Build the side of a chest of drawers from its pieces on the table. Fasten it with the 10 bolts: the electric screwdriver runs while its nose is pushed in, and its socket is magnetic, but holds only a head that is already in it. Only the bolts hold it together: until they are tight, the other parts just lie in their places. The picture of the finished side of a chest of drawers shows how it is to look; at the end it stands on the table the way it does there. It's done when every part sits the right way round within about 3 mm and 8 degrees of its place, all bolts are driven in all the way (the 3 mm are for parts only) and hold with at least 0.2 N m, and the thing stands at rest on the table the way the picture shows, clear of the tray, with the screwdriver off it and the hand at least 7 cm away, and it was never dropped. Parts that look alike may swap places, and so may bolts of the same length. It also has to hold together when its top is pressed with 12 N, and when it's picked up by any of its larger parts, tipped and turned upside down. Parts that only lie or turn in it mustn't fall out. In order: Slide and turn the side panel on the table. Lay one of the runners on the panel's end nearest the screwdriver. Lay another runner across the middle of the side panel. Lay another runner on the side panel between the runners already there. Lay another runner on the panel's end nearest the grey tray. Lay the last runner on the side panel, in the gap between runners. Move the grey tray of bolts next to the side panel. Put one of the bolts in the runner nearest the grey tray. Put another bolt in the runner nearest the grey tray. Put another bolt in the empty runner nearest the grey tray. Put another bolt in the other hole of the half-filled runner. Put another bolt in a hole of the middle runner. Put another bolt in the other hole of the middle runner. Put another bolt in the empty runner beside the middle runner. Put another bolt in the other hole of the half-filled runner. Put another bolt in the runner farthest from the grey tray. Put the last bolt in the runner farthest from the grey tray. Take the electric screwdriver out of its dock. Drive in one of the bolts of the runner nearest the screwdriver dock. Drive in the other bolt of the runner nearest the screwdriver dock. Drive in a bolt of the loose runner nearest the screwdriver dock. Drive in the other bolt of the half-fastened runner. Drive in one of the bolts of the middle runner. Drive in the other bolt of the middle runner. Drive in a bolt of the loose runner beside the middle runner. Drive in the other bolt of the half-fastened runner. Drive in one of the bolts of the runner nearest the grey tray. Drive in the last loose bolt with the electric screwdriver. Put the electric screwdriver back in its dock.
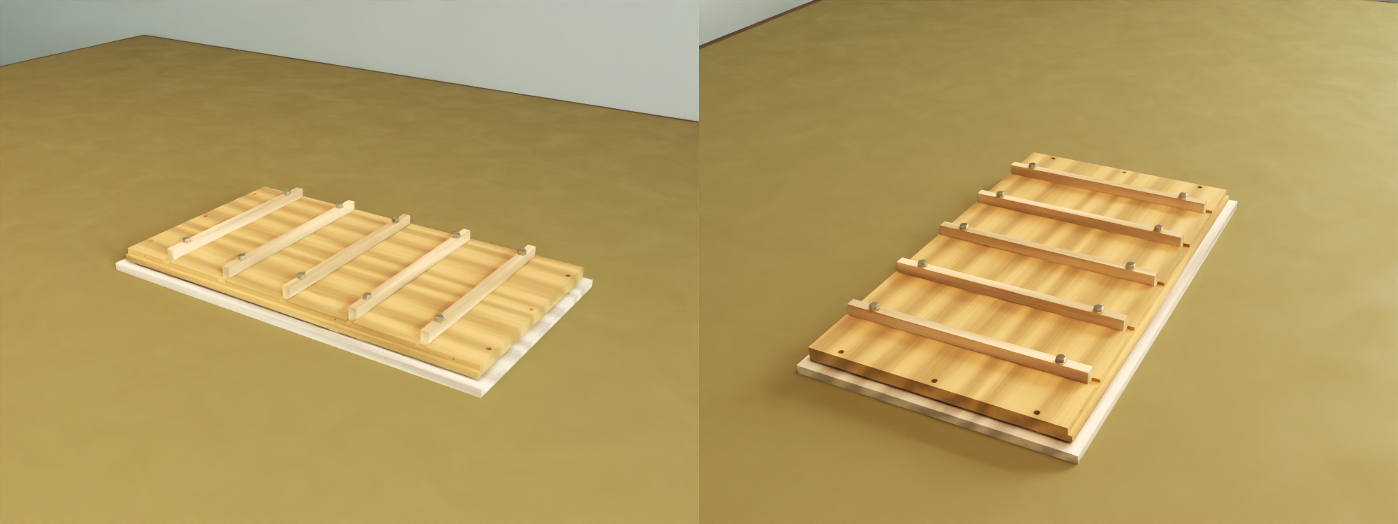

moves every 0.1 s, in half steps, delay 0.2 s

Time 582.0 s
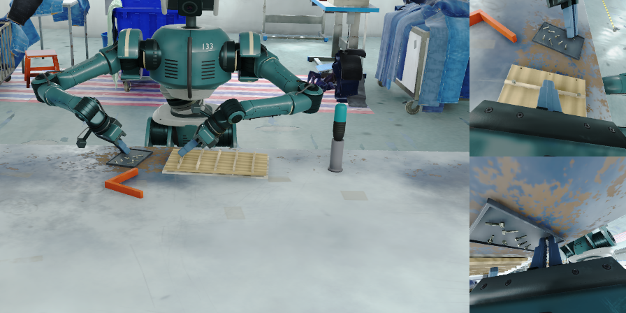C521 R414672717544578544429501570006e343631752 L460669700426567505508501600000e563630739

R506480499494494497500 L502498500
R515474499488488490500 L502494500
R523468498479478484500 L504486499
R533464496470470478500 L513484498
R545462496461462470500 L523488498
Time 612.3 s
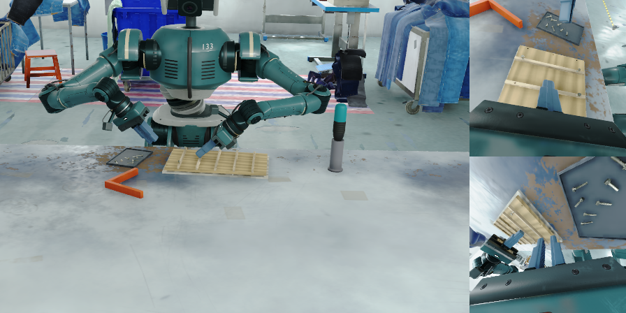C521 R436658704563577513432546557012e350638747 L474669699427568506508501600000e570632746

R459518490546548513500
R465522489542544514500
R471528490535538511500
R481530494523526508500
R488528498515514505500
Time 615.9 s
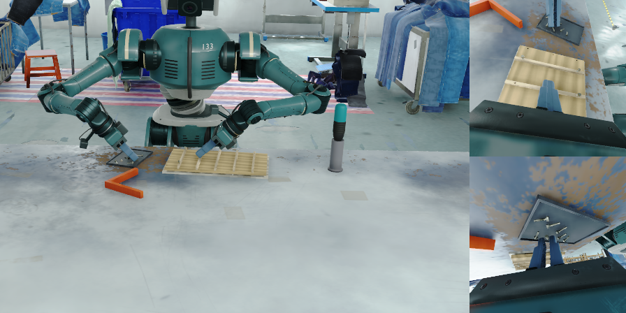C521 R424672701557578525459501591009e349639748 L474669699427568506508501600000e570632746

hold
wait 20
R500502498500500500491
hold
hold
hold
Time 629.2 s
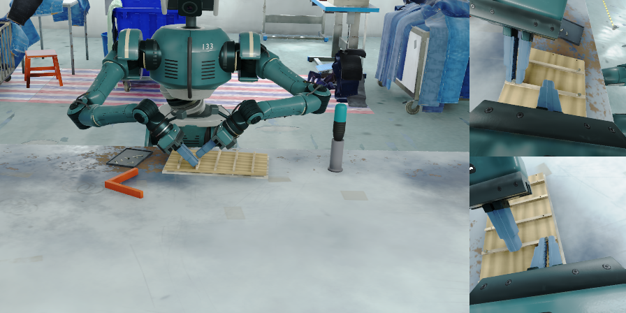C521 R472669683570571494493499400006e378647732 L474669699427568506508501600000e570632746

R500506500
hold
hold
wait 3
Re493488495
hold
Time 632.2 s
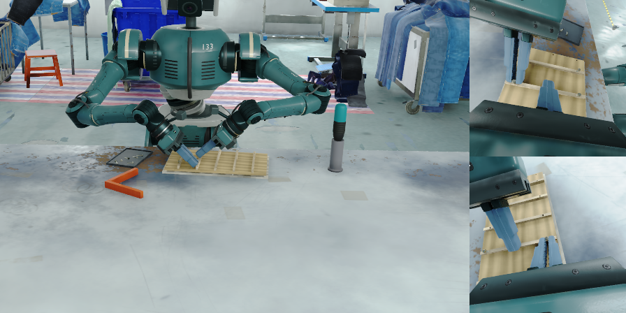C521 R472670683571571494493499400006e377646732 L474669699427568506508501600000e570633746

R502504502
hold
hold
hold
hold
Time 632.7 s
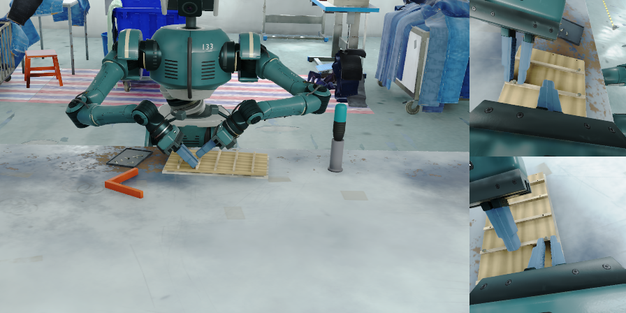C521 R472670683571570494493498400013e377646732 L474669699427568506508501600000e570633746

hold
hold
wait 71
R500500502
R502494502
R502486500
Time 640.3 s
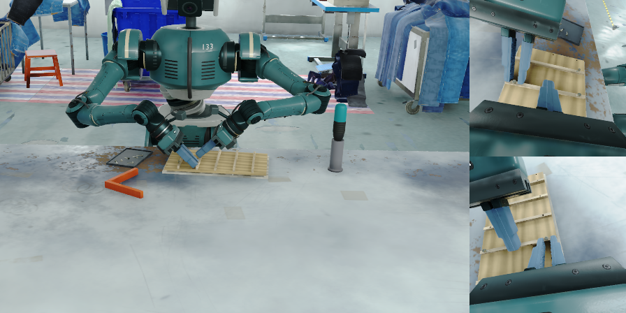C521 R472670683571570494493499400013e377646732 L474669699427568506508501600000e570633746

R500478500502500502500
R493474503503502505500
R486472508506504511500
R471476515514504523500
R455480520522506535500
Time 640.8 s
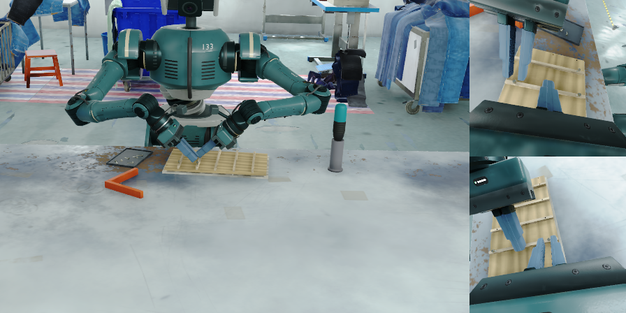C521 R470664685567574495492501400013e376642730 L474669699427568506508501600000e570633746

R437486529528510546500
R426494537532514557503
R419498541531516563500
R416500543528516564496e512440482
R414500543526516568500e510424481
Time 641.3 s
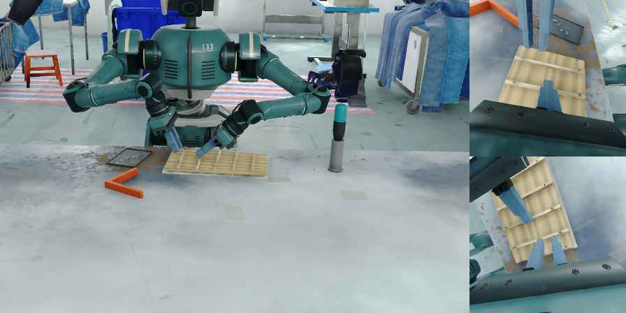C521 R453660693528595512477519405016e377628724 L474669699427568506508501600000e570633746

R413502540521518569500e511418484
R415508539517518568500e518424489
R420514538515516568500e526432491 Le500500502
R433524532511512561500e532450490
R448530525507510548500e534470492 L502508500e500506500
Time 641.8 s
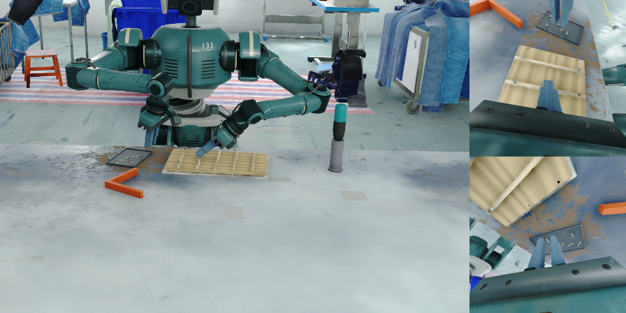C521 R431661704470591530451512414012e381608721 L474669699427568505508501600000e570632746

R467530514504506531500e530478493 L500508500
R482528507503504519500e523488496
R493518503 L500506500
R498514502e508494500
R500508500
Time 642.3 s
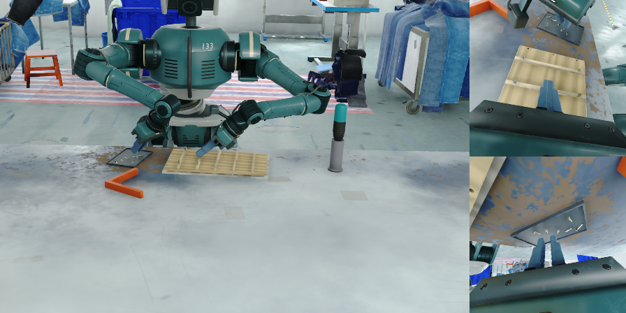C521 R423669708448578535444500417012e388603719 L474669699426568505508501600000e570633746

L502504502
hold
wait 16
R498502500
R498504498500504500500e504492499
R498508498
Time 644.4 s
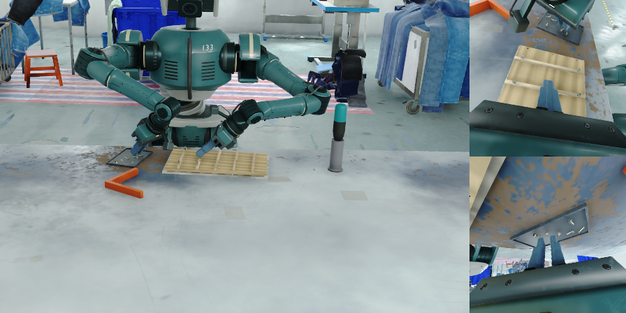C521 R423670708448578535444500417012e388602719 L474669699427568506508501600000e570633746

R500510498500502500500e508490500
R500512500 L500506500
R500508498
R498508500
R498506500 L500504500
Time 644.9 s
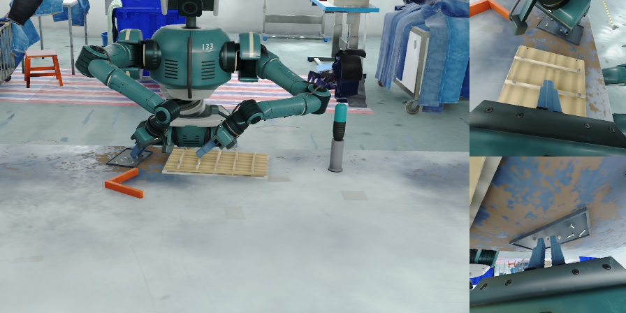C521 R423672708449578536442500418012e390601719 L474669699427568506508501600000e570633746

R500504500
hold
L500506500
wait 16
R500504500500500500488
hold
hold
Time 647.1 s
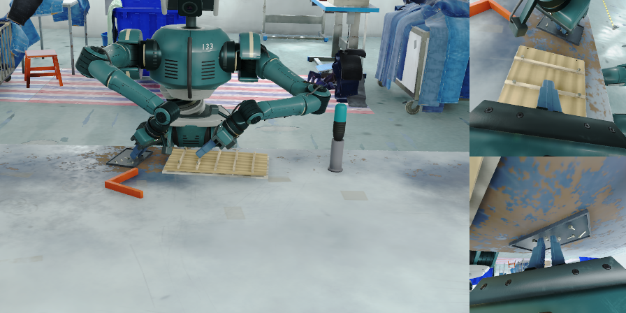C521 R423672708449578536442500418008e390601719 L474669699427568506508501600000e570633746

hold
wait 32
R498502500 L500504500
R498498500
R502490500501500496500 L500502500
R510478500500500492500 L502498500
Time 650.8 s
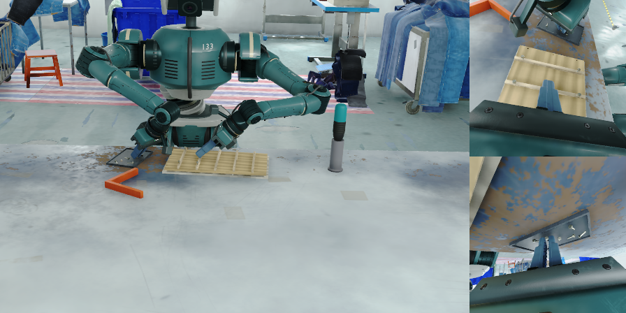C521 R422672708449578536442500418006e390601719 L474669699427568506508501600000e570633746

R524470503497496481500 L502492500
R540462504496494469500 L504484499
R558460505494492456500 L513482498
R578464509494488446500 L523486498
R591474511489486439500 L533492498
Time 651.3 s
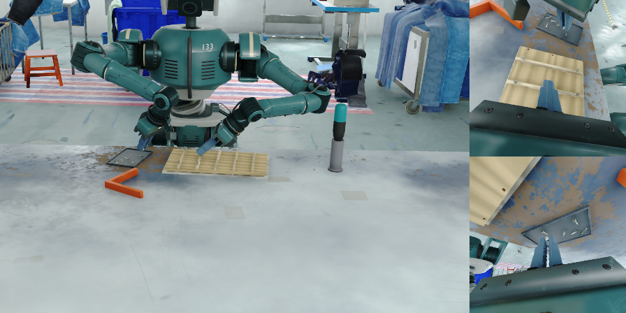C521 R433663709472591531449513415006e384596721 L476666699427568506508500600000e571632746

R600486509486486436500e468508508 L544498496
R606494508482484435500 L544504494
R610498511480484435500 L540506495
R610500509476484436500 L529508497
R608500509471484439500 L516508499
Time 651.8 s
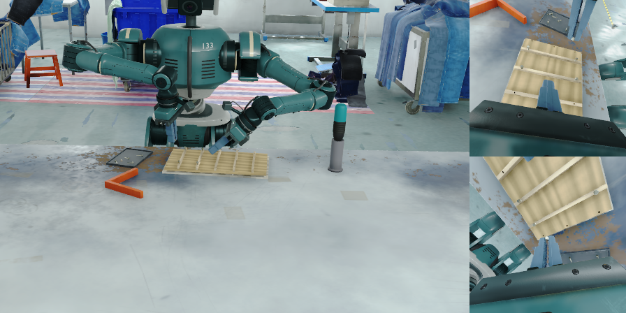C521 R458660712520596517472523407006e377600723 L486666698427568506508500600000e576630751

R602502507470486443500 L510506500498500500500
R592506507471488448500 L504504499
R576510506476492457500e504538499
R556516505481494470500
R534522502489496482500
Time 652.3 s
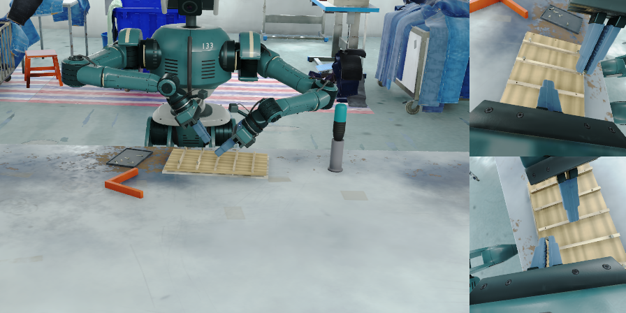C521 R484661714564577499491506401006e376611723 L488667698427568505508501600000e577630752

R514524503496498491500
R504518501498500498500
R500514500
R500510500
hold
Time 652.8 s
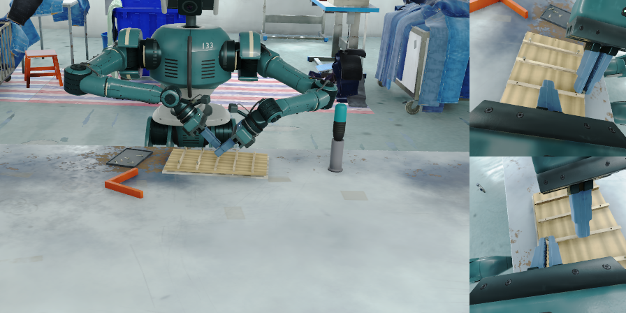C521 R488666714570571497494502400006e377616722 L488667698427568505508501600000e577630752

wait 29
L500502500
L498504502
L496506501
L496506499
L500506500
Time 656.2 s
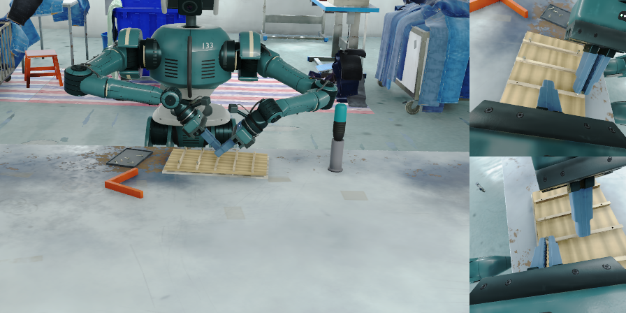C521 R488666714570571497493502400006e378617722 L488668698427568505508501600000e576631752

L500508500
L500508500
L500508500
hold
hold
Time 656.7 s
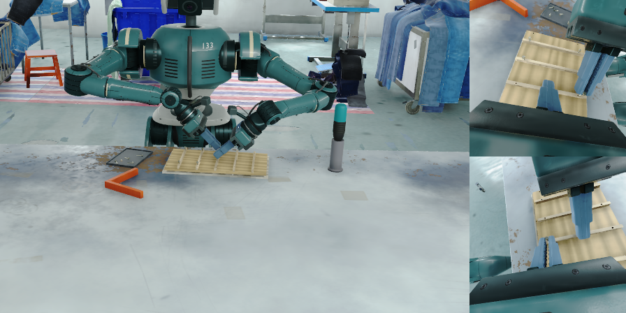C521 R488666714570571497493502400006e378617722 L488669698427568505508502600000e576631752

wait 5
Le493526503
hold
hold
L502506502
hold
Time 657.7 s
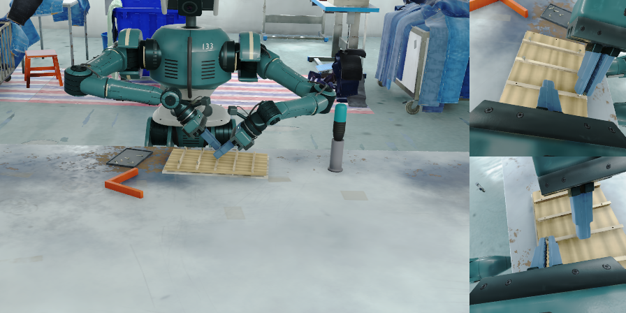C521 R488666714570571497493502400006e378617722 L488669698427568505508502600000e575634753

hold
L500506500
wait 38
R500502500
R500504500
R500504500
R500504498
R500506498
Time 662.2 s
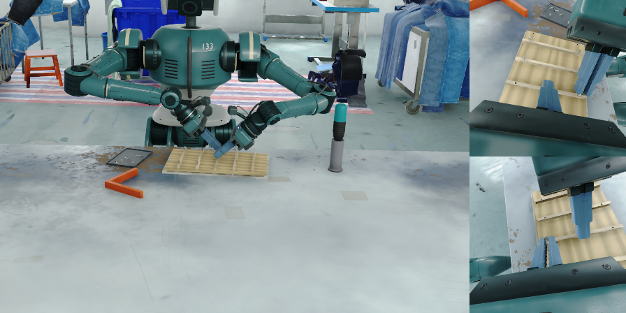C521 R488667714570571497494502400006e378617722 L488669698427568505508502600000e576634753

R500506500
R500504500
R500504500
R500504500
R500504500
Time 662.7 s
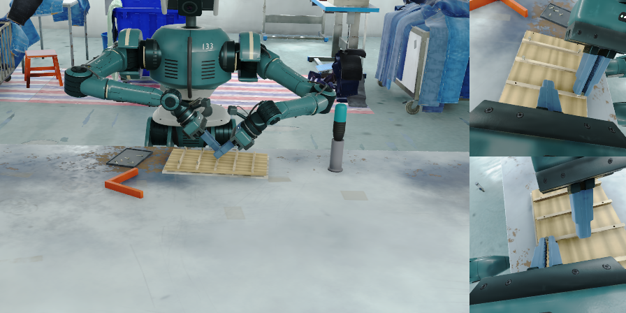C521 R488668714570571497494502400006e378618723 L488669698427568505508502600000e576634753

R500506500
hold
R502504500
R502504500
R500506500
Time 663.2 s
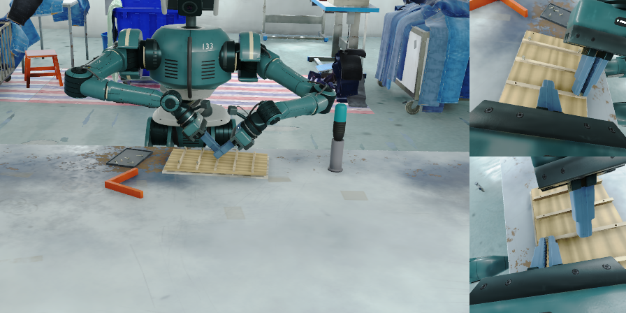C521 R488669714570571496493502400006e378619723 L488669698427568505508502600000e576634753

hold
R500504500
R500504500
R502504500500500500500
hold
hold
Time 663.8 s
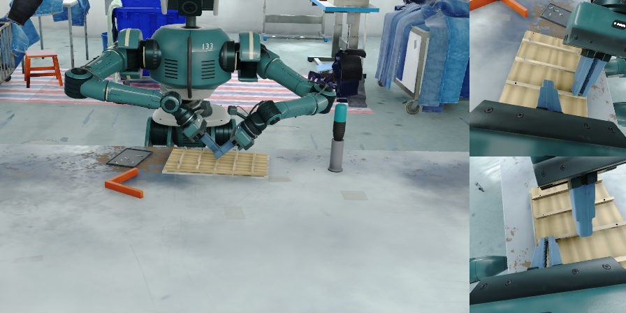C521 R488670714570571496493501400006e378619723 L488669698427568505508502600000e575634753

hold
Re496590520
hold
hold
hold
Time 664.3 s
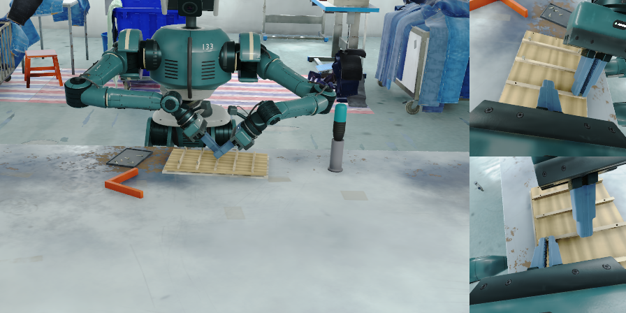C521 R488670714570571496493501400006e377630725 L488669698427568505508502600000e576635753

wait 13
R500504498500500500514
R500504498500500500507
R500504498
hold
hold
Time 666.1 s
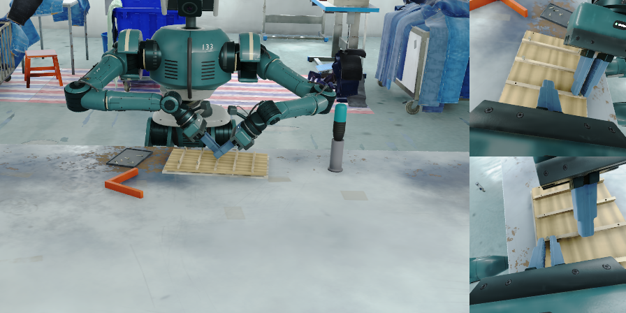C521 R488670715571571497494501400012e377630725 L488669698427568505508502600000e576635753

hold
hold
hold
hold
hold
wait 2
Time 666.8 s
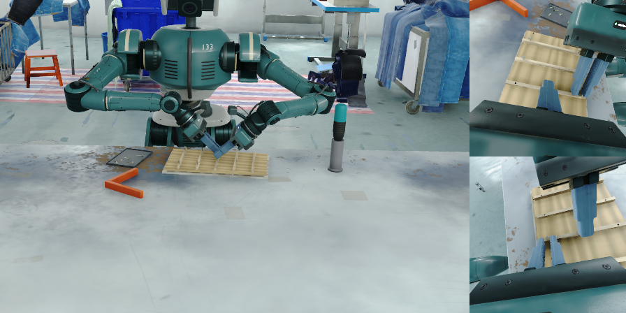C521 R488670715571571497494501400012e377631725 L488669698427568505508502600000e576635753

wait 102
R501500496
R501494496
R501486496
R498480498500500502500
R494476499501500506500
R484474499502500513500
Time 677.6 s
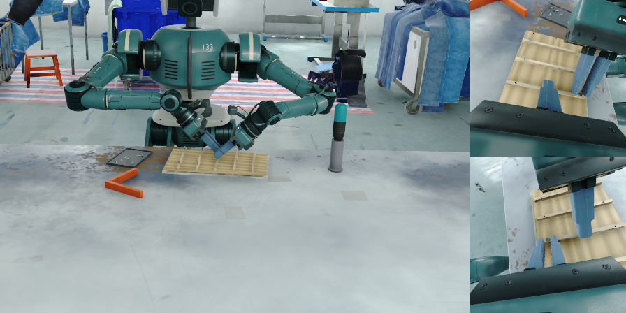C521 R488667714570571496493501400013e377629725 L488669698427568505508502600000e576635753

R464474497499500524500
R443480497501500537500
R423486496502498551500
R405492494502498564503
R395498494503498570500
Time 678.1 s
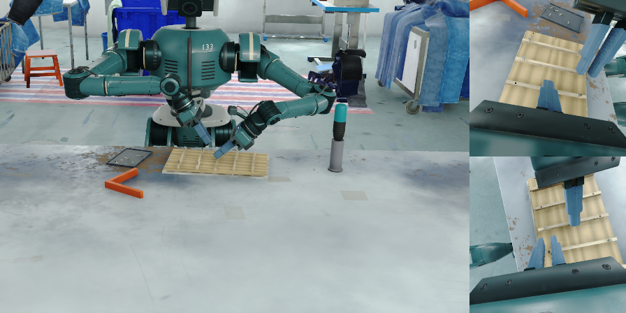C521 R476661713547588497494500400013e377616722 L488669698427568505508502600000e576635753

R389500495505498572500
R389502495505498570500e525446495
R391504495503500570496
R393508496503498570500e534464494
R401514495505498568500e542456496
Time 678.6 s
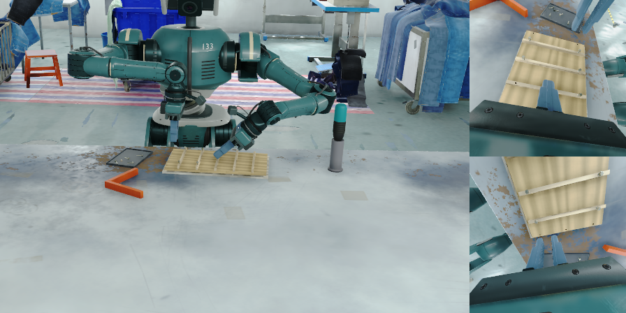C521 R447660712484599500495499400015e383601721 L488669698427568505508502600000e575634753

R417524496503500560500e549454499
R436530496502500545500e549466499
R458530496503500529500e539480499
R478526498501500516500
R492520500500498508500
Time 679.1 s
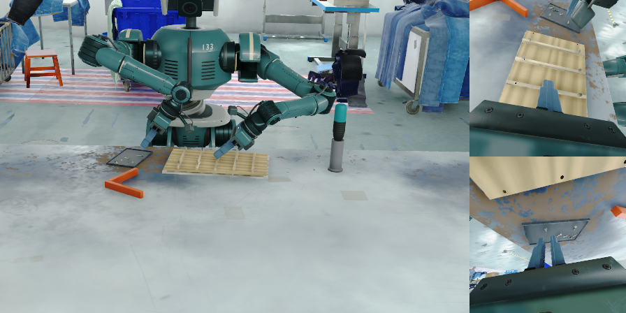C521 R427666711440580502496500400012e394591720 L488669698427568505508502600000e576635753

R496514499
R500508500500500500500
hold
hold
hold
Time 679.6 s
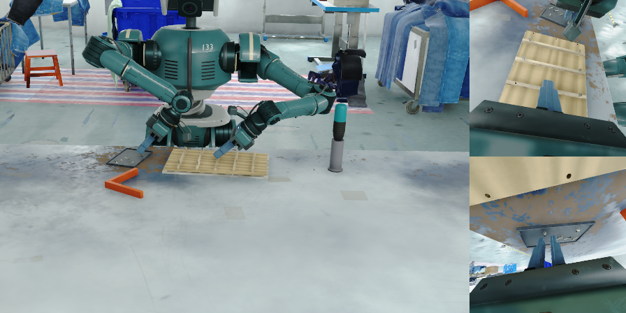C521 R426669711437578502497500400012e396593720 L488669698427568505508502600000e576635753

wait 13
R500500500500504500500
R500502500500508500500
R500504502500514500500
R500504502500518498500
R500504502500516498500
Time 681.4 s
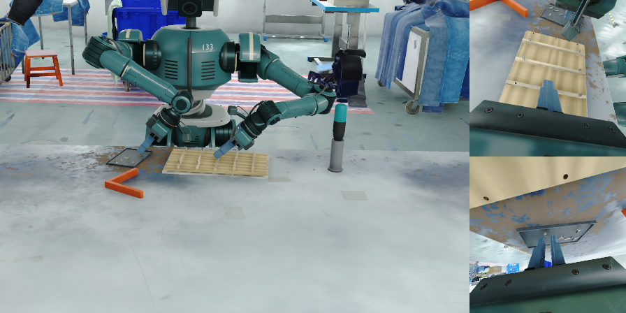C521 R426670711438578506491500400012e396594720 L488669698427568505508502600000e576635753

R500506502502512500500
R500510500502508500500
R500512500
R500510500
R500508500
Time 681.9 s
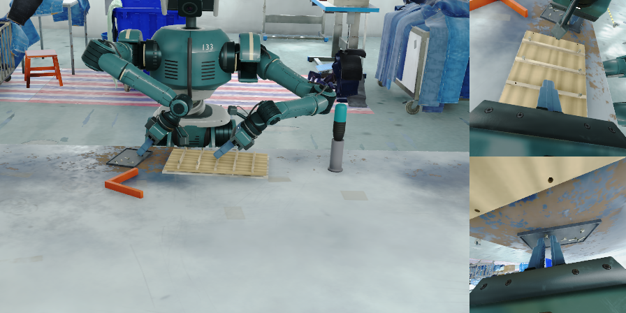C521 R426672712439578513481501402012e395596719 L488669698427568505508502600000e576635753

hold
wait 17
R500502500500500500488
hold
hold
hold
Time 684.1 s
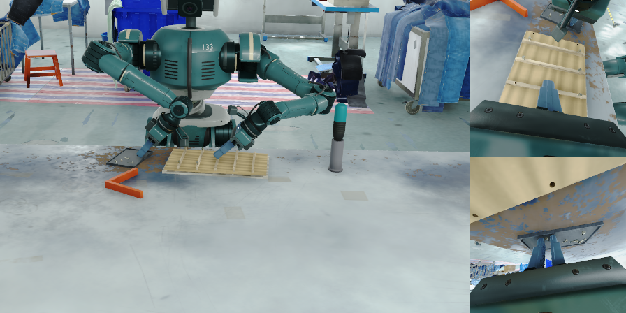C521 R426672712439578512481500402007e395596719 L488669698427568505508502600000e576635753

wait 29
R500500500
R500496500
R505488497499500496500
R509480494500498492500
R520472490499498484500
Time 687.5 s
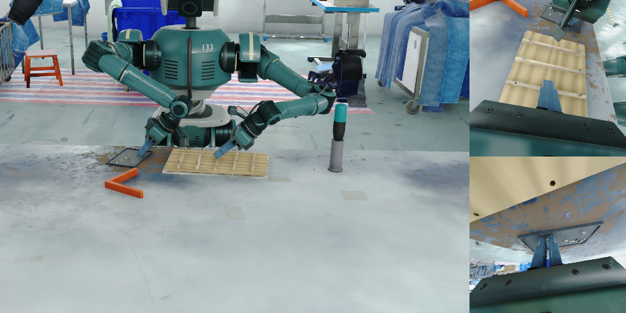C521 R427671712440579512481501402006e395596719 L488669698427568505508502600000e576635753

R536464484497498471500
R554462474496498458500
R570466465494496446500
R581474459493496440500
R590486456491496439500e473514503
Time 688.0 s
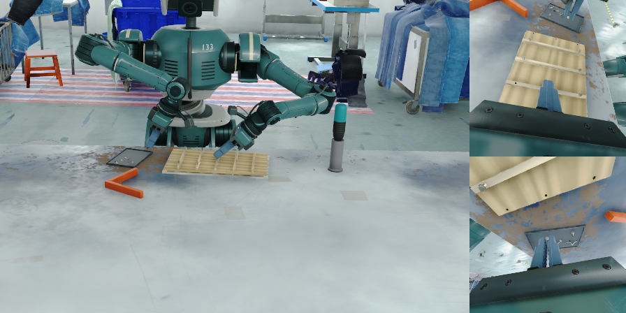C521 R438662706468594508484503401006e387592721 L488669698427568505508502600000e576635753

R596494453492496437500
R601498452490494435500
R601500450488494435500
R601500452488496437500
R594502455487498439500
